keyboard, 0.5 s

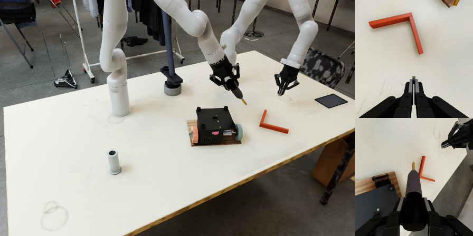R 236 555 1020, 52 85 7, 85 -51 -15, 33. L 532 677 1175, -22 96 -16, -76 -7 65, 2. Camera 787, 1 59 81, 100 -1 0

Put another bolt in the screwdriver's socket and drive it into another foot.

R> x10 L> a81 f20 s28 k13 e12 j23 x1
